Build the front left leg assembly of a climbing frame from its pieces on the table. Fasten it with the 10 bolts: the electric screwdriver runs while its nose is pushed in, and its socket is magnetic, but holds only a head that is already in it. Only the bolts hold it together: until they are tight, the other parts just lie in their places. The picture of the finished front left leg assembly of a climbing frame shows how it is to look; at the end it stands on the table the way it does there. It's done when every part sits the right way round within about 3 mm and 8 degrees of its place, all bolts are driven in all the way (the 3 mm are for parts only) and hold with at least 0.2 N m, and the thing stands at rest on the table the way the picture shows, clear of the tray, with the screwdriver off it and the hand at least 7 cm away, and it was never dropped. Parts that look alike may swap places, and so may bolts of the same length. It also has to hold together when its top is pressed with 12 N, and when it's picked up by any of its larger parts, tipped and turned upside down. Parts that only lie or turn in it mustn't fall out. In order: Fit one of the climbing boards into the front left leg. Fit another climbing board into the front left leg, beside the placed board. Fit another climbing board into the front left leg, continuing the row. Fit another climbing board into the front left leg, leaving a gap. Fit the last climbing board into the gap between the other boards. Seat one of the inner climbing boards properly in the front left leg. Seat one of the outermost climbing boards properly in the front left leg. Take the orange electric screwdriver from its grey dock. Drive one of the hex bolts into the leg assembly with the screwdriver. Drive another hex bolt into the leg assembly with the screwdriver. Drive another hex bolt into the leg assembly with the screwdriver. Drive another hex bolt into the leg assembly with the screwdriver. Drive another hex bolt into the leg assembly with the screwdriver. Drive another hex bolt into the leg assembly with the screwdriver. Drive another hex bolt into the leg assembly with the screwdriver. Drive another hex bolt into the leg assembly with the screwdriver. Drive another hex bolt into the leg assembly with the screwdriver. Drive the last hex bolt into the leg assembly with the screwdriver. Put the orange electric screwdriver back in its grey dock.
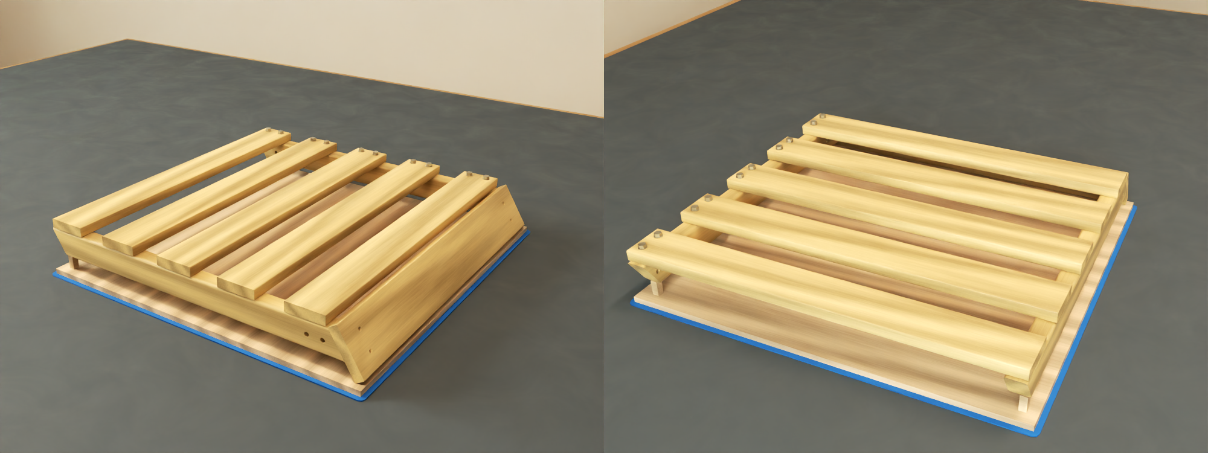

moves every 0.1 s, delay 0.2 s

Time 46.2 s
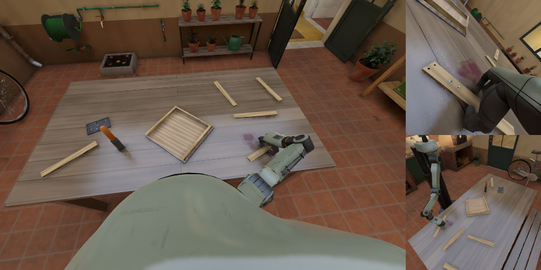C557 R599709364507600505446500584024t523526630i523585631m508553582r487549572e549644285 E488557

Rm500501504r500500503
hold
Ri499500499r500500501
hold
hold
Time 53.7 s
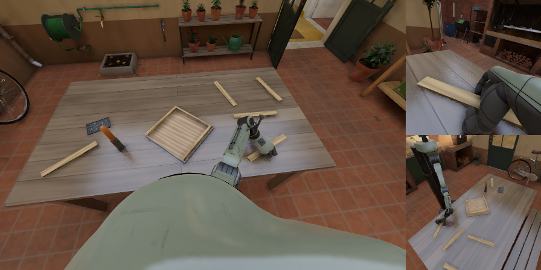C557 R601710362538590521554497416027t522524629i522589630m508553590r487548580e524648298 E488557

hold
Rt500504500i501495500
Ri500495500
Ri500495500
Rt500502500i500495500
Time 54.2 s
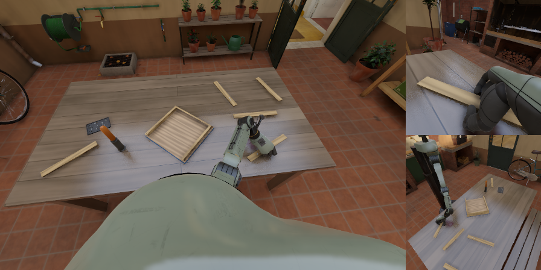C557 R601710362538590521554497416018t522530629i523581630m508553590r487548580e524648298 E488557

Rt500500499i500498499
Rt500502499i500497499m500500498r500500498
Rt501504499i501496499m500500497r500500497
Ri501496499m500500497
Ri501495498m500500497r500501497
Rt500505498i501494498
Rt500506498i501493498m500500498r500501498
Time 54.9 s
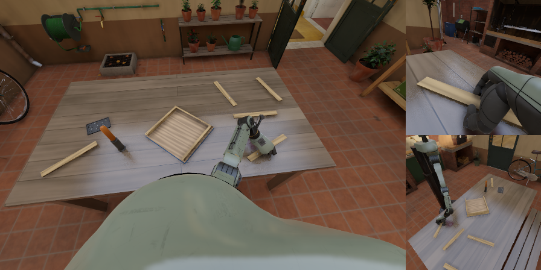C557 R601710362538590521554497416016t523531629i523580631m508553586r487548577e524648298 E488557

Ri501492497m500500498r500500498
Rt500507497
Rt500508497i501491497m500500498
Ri501490496r500500499
Rt501509497
Rm500500499r500501499
Rt501510496i502489495r500501499
Rt501511496i502488495m500500498r500501498
hold
Rt501512495i502487494
Rt501513495m500500499r500500499
Ri502486494
Ri503485494m500501499r500500499
Rt502514494i503485493m500501499
